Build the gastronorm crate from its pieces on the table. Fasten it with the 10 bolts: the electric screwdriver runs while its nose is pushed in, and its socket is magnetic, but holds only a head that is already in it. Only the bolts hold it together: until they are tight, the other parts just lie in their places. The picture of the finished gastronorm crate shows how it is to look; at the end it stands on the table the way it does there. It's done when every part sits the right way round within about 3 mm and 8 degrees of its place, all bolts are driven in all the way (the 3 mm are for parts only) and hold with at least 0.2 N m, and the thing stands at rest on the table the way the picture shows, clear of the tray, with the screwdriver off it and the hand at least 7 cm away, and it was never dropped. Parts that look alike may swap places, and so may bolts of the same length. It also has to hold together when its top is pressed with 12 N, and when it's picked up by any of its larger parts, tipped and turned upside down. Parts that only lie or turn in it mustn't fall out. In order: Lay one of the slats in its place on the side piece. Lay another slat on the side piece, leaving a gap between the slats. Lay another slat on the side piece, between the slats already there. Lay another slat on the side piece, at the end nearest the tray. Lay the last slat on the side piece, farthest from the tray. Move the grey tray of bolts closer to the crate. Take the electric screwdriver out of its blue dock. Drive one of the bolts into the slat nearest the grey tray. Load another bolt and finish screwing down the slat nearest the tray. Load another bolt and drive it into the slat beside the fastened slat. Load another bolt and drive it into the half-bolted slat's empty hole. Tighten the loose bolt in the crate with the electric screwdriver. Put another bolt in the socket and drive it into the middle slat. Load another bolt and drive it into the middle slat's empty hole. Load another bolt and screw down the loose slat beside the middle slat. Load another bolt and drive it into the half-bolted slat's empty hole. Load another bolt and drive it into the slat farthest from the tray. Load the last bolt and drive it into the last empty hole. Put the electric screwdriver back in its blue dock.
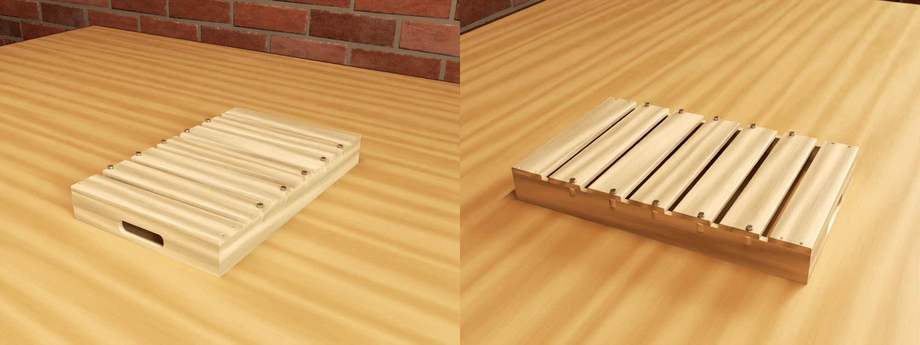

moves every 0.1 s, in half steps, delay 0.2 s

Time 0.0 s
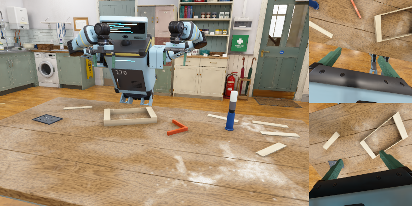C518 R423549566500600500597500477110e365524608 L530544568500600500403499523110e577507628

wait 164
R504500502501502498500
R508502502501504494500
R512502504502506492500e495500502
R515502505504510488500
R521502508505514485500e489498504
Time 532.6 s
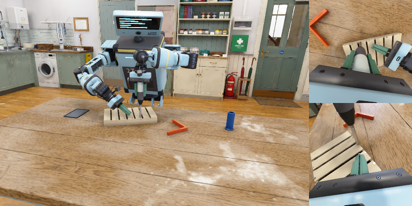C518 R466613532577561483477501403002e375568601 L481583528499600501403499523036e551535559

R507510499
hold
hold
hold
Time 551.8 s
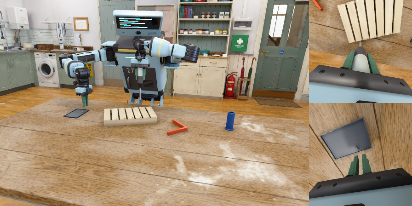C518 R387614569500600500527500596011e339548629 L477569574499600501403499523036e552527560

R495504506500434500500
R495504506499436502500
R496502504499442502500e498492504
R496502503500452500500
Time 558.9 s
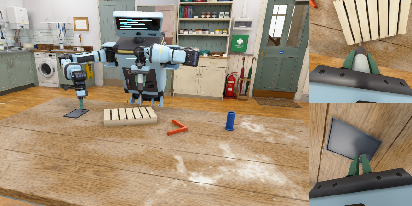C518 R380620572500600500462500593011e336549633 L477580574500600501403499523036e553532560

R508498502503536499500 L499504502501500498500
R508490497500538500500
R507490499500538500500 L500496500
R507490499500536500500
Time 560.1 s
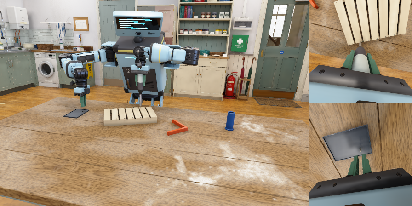C518 R384615571499600500524500597011e337548631 L477579574500600501403500523036e553531560

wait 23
R500500500500500500503
R500510500 L500500500
R499526502500502500497
R500536504e503508499 L501502503
R501534503500502500500 L501502503
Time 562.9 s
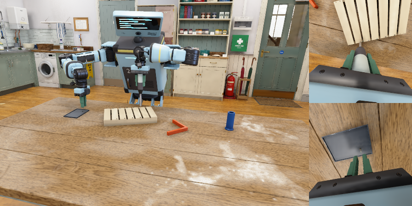C518 R384617571499600500524500597014e338549631 L477580574500600501403500523036e553531560

R501526503 L502504501
R499520502 L500506500
R500514500 L499504502
R500514500
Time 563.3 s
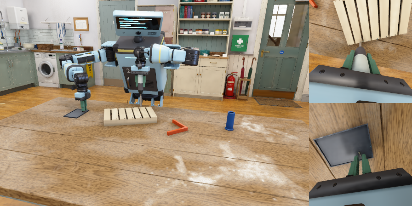C518 R384623571499600501525500597010e338551631 L478581574500600501403500523036e553531560

R500510500 L497502501
L498502499
hold
L502502496
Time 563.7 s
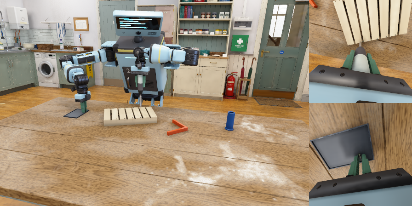C518 R384625571499600500525500597010e338552631 L477581574500600501403500523036e552531560

hold
L504502497
L504502500
L505502503
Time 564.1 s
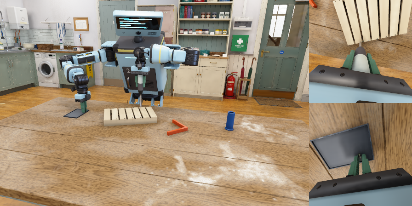C518 R384625571499600500525500597010e338552631 L478581574500600502403499523036e553531560

L503502504
L499502506
L496502504
L495502502
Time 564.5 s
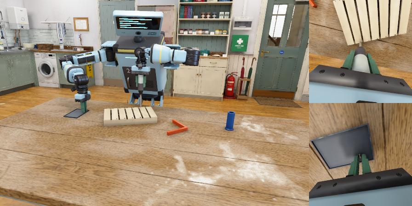C518 R384625571499600500525500597010e338552631 L478581574499600500403499522036e554531560

L495502497
L497502496
L498502495
L501500494
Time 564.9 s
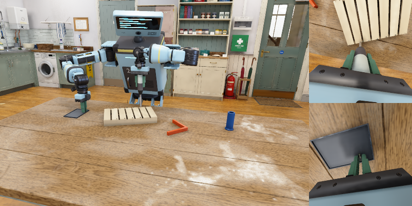C518 R384625571499600500525500597010e338552631 L477581574501600501403501523036e552531560

L503500495
L505502498
L506502501
L505502503
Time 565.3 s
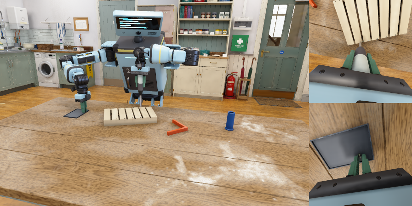C518 R384625571499600500525500597010e338552631 L478581574500600502403499523036e553532560

L503502504
hold
hold
hold
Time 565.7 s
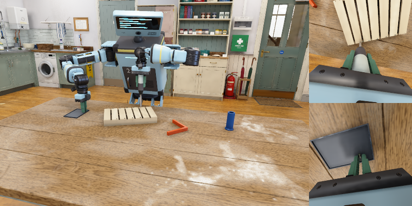C518 R384625571499600500525500597010e338552631 L478581574499600501403499523036e554532560

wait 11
R501502498500500500490
L500502500
L498502499
L496504498
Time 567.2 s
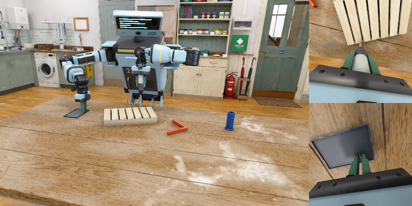C518 R384625571499600500525500597003e338552631 L478581574499600501403499523036e554532560

L498508499
L500508500
L500508500
L500508500
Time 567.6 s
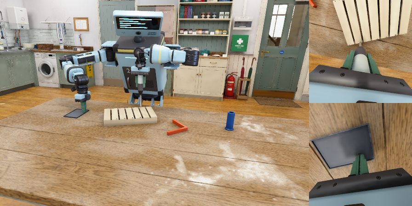C518 R384625571499600500525500597002e338552631 L478581574500600501403499523036e553532560

hold
hold
hold
hold
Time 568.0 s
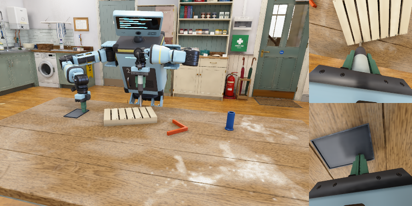C518 R384625571499600500525500597002e338552631 L478582574500600501403500522036e553532560

hold
hold
hold
hold
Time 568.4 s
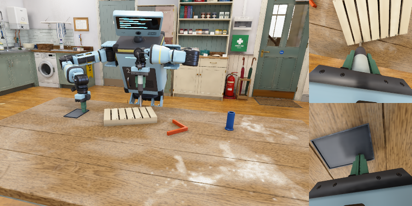C518 R384625571499600500525500597002e338552631 L478582574500600501403500522036e553532560

hold
hold
hold
hold
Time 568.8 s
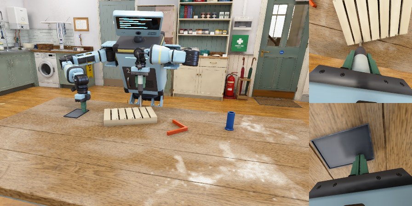C518 R384625571499600500525500597002e338552631 L478582574500600501403500522036e553532560

hold
hold
hold
hold
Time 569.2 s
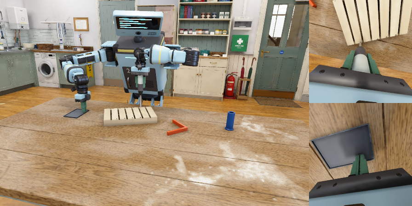C518 R384625571499600500525500597002e338552631 L478582574500600501403500522036e553532560

hold
hold
hold
R500488500 L500506500
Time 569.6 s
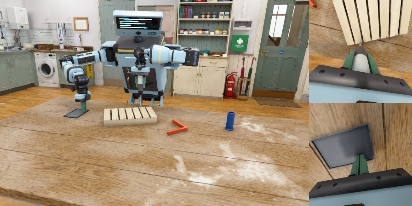C518 R384625571499600500525500597002e338552631 L478582574500600501403500522036e553532560

R502468501
R510450498499506497500 L502506501
R523446498501516494500 L502506501
R537454498504534488500
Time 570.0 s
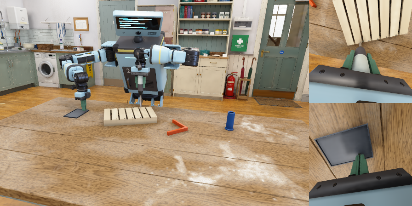C518 R384621571500600500526500597002e338551631 L478582574500600501403500522036e553532560

R545472496505550485500e506492488 L500506500
R552486495509560482500
R559494494512562481500 L500506500
R561498495513562480500
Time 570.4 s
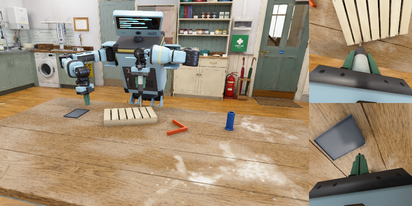C518 R392612570509600501552494585002e338548630 L478582574500600501403499522036e553532560

R563498496514562480500
R563498496519562480500 L500506500
R563498496521562481500e513510484
R561498495522560482500
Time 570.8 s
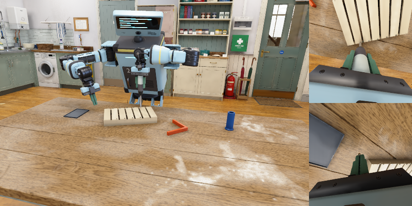C518 R406612570524597504583477551002e341551626 L478582574500600501403500522036e553532560

R561498495522558482500
R561498495527558482500
R561496495529558483500 L500506500
R560498497531556482500e514512485
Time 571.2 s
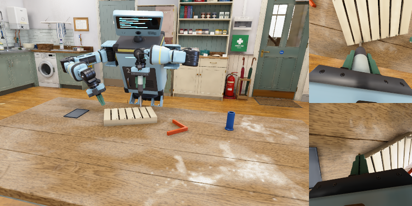C518 R419611569539592506592461505002e344554622 L478582574500600501403500522036e553532560

R560498497533556483500
R559496494535554484500
R561494495538552483500 L500506500
R561496495539552484500
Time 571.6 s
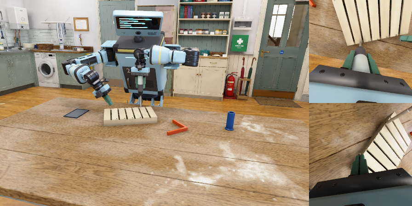C518 R432611568553584508578455457002e348557619 L478583574500600501403500522036e553532560

R561496495541550485500
R561496495544548484500e522514484
R559496494544546484500
R558496496546544485500
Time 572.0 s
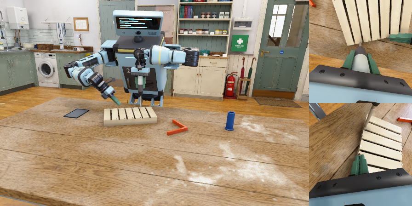C518 R446610567566575510549467420002e353562615 L478583574500600501403500522036e553532560

R559500499548542484500
R561506499539532489500
R569510501521518495500
R557514502
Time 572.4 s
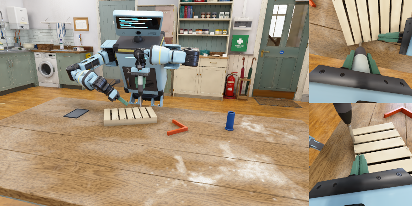C518 R459609566577563511518495402002e358566612 L478583574500600501403500522036e553532560

R532516503501502498500
R515514501e508502493
R509514500500500500500
R509512500
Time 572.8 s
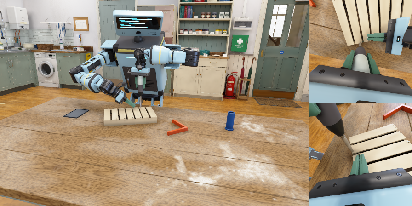C518 R469612567579561510512501401002e365569608 L478583574500600501403500522036e553532560

R511512501
R508510502
hold
hold
